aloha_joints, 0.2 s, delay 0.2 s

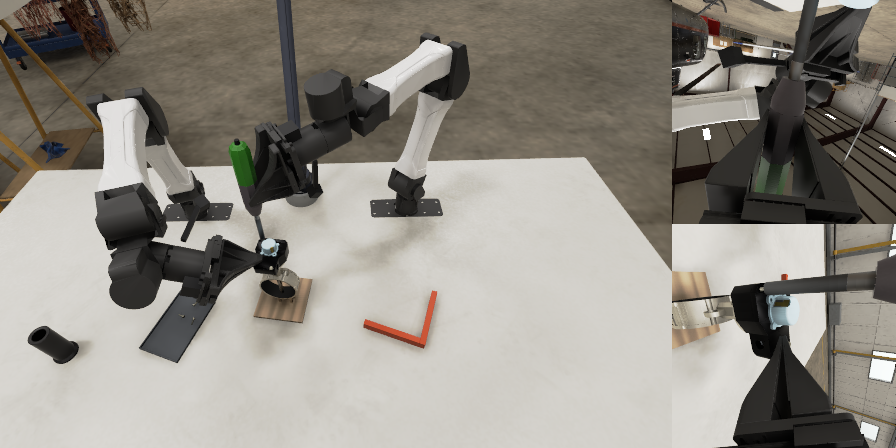R joints 17 19 86 52 30 25, 372 -38 200, -8 88 -46, -5 46 89, 1. L joints 47 -18 114 3 77 -1, 319 -31 306, 49 -86 -16, 87 50 -2, 30. Camera 752 130 717, -66 -3 -75, 0 100 -3
[0.816, -0.311, 1.993, 0.052, 1.342, -0.019, 0.40, 0.303, 0.334, 1.506, 0.913, 0.524, 0.437, 0.01]

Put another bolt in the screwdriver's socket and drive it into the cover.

[0.832, -0.299, 1.972, 0.079, 1.364, -0.034, 0.27, 0.303, 0.334, 1.506, 0.913, 0.524, 0.437, 0.01]
